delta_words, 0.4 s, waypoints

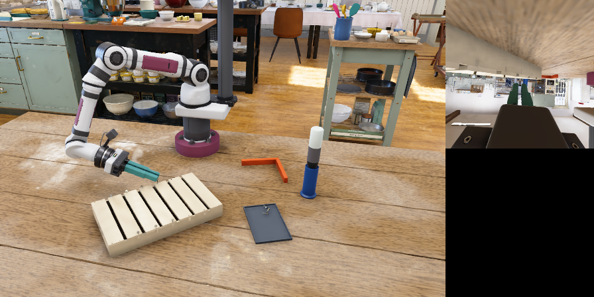R -204 551 858, 93 35 -13, 14 -1 99, 6. Camera 1376, 0 47 88, 100 0 0

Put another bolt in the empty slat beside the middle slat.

R left 1 down 6 tipaway 0 close 6
